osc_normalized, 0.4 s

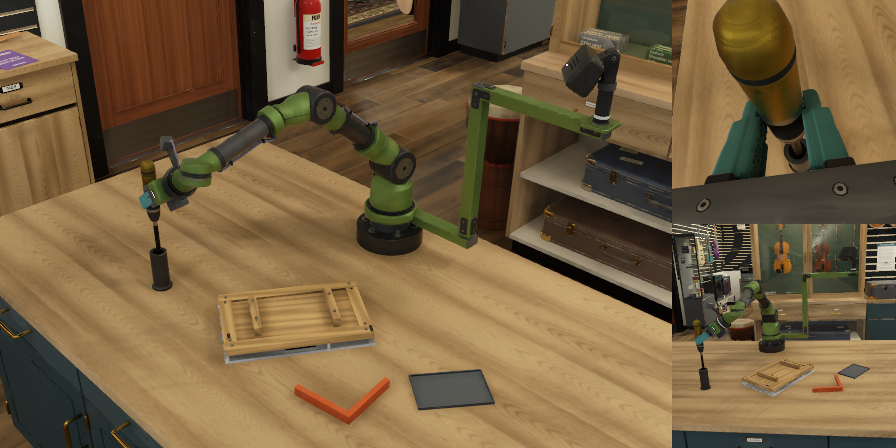R 536 -221 233, -1 -82 -58, -100 0 1, 31. Camera 1329 1145 1051, -61 -61 -50, -71 70 0

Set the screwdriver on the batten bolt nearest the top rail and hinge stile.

[-0.029, 0.109, 0.063, -0.004, -0.006, 0.066, 1.00]
